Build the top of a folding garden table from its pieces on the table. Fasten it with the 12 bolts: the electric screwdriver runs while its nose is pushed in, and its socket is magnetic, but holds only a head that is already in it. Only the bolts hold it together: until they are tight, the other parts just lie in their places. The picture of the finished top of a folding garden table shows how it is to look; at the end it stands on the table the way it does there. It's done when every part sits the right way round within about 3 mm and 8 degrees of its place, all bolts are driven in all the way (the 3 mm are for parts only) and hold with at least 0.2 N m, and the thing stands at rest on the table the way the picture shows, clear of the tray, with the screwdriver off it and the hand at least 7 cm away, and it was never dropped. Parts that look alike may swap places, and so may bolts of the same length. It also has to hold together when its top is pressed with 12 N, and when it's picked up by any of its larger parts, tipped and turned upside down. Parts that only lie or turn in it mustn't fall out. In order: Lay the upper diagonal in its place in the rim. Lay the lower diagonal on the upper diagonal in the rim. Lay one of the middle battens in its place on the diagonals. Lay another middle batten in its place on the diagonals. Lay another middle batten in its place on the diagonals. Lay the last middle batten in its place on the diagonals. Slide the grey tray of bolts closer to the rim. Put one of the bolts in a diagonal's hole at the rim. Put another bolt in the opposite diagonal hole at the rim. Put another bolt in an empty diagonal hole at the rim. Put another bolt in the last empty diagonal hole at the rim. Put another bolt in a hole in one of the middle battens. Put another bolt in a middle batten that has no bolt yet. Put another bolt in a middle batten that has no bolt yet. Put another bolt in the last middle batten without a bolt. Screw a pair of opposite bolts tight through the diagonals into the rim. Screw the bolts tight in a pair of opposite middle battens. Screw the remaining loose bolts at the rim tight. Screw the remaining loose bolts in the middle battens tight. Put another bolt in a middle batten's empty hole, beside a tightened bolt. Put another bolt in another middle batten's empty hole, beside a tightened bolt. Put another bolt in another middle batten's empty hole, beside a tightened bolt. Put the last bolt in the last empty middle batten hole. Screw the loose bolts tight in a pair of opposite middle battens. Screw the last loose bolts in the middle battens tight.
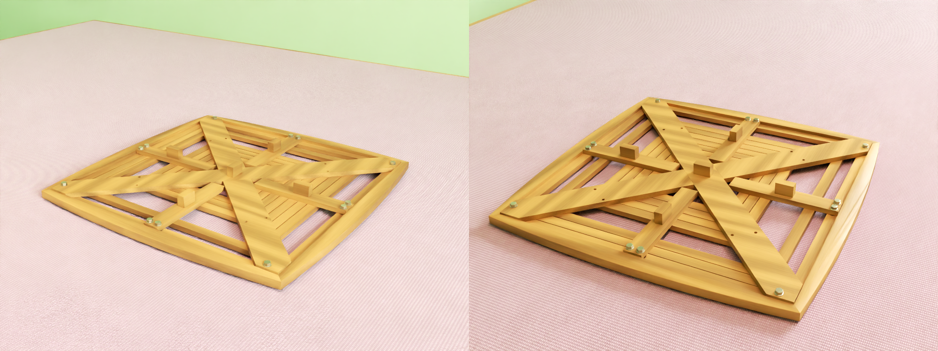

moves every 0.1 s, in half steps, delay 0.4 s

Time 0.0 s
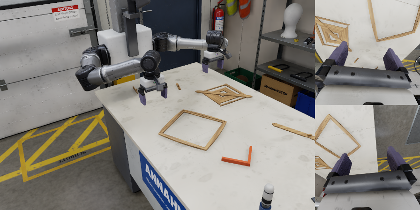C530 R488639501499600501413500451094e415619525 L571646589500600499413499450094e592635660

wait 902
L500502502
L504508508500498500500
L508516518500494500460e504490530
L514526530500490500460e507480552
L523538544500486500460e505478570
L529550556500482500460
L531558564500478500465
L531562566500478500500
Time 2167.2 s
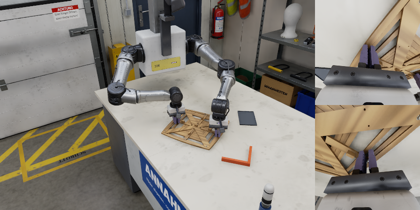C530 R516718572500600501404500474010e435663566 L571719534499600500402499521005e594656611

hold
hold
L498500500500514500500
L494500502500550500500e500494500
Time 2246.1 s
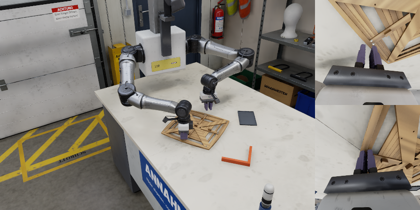C530 R525717531501600501518499598006e451666566 L565710587500600499401500484014e630649637

R502504502500602500500 L502510500
R502504502500600500500
R500504500500600500500
R500504500500602500500
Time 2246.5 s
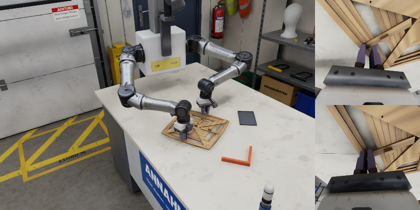C530 R525718530501600499581499559006e451668567 L562716587499600499403499478014e627654634

R500504500500604500500 L500500500
R500504500500602500500
R502504500500602500500
R500504500500602500500e506522512
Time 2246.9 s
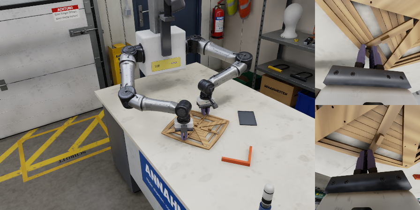C530 R525717530500600499599500486005e451670568 L562717587499600499402499478014e627655634

R500504500500602500500
R500504500500602500500
R500506502500578500500
R502506500500538500500
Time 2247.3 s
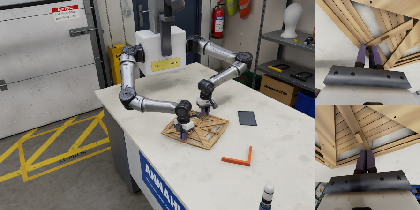C530 R524717530499600499561500421005e452673569 L562717587499600499402499478014e627655634

R502504500500510500512
hold
R502502500
R502500500
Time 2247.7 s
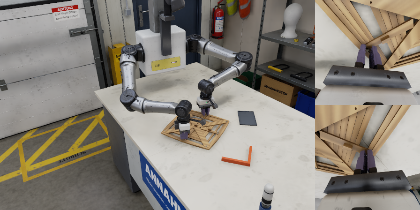C530 R523717531499600500500500400005e453677571 L562717586499600499402499478014e627654634

R500500500500472500500
R500498500500428500500
R500498500500398500500
R500500500500388500500
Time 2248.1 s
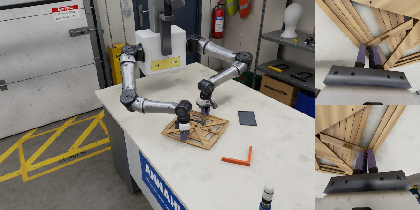C530 R523717530499600500500500400013e453677571 L562717587499600499402499478014e626654634

R498500500500388500500
R500498500500388498500
R500500500500386500500
R500500500500386500500
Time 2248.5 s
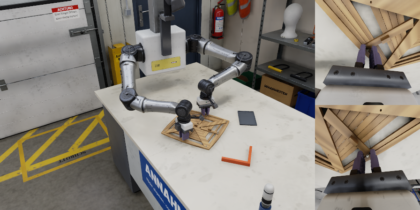C530 R524717530499600499554500416017e453675570 L562717587499600499402499478014e627654634

R500500500500388500500
R500500500500388500500
R500498500500388500500
R500500500500388500500
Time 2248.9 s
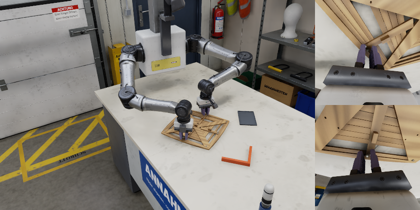C530 R525717530500600499599500487017e451671568 L562717587499600499402499478014e627654634

R500500500500388500500
R500500500500388500500
R500500500500388500500
R500500500500388500500
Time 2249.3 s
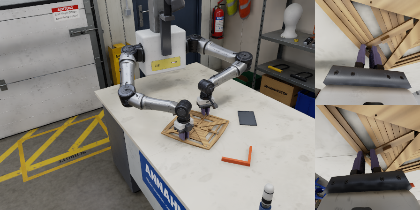C530 R525717531501600499575500566017e451668567 L562717587499600499402499478014e627654634

R500500500500386500500
R500500500502386500500
R500500500500388500500
R500500500500388500500
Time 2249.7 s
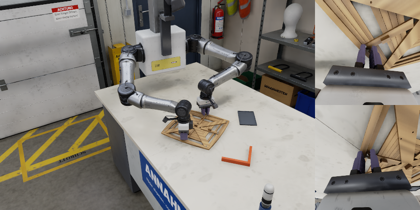C530 R525717531501600500499500600017e450665566 L562717587499600499402499478014e627654634

R500500500500388500500
R500500500500388500500
R500500500500388500500
R500500500500388500500
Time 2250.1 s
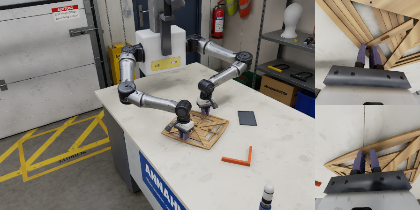C530 R525717532501600501423500564017e450662565 L562717587499600499402499478014e627654634

R500500500500388500500
R500500500500388500500
R500500500500412500500
R500500500500458500500
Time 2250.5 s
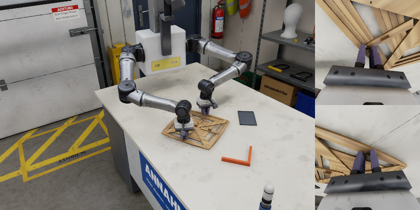C530 R524717532500600501401500485017e451660565 L562717587499600499402499478014e627654634

hold
hold
hold
hold
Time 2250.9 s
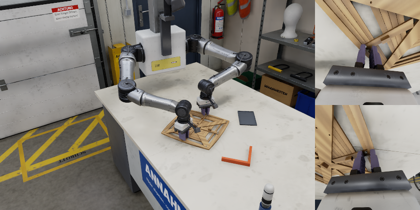C530 R523717531499600501435500424017e451659565 L562717587499600499402499478014e627654634

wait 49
L500502500500518500500
R500500500500500500489 L500502500500542500500
L500502500500560500500
L498502500500572500503
